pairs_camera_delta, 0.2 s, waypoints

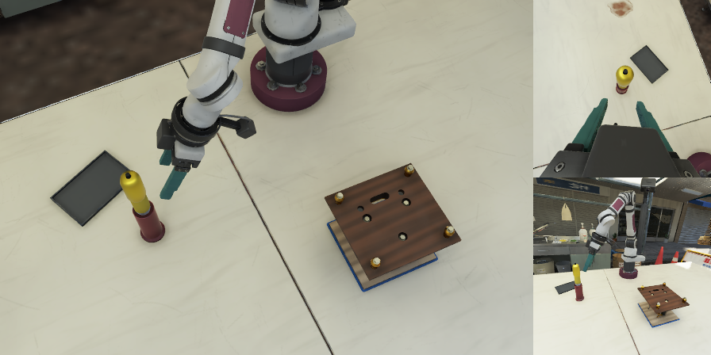R -163 -3 915, -39 49 78, -10 -87 49, 52. Camera 1005, 0 -49 -87

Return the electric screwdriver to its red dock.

done
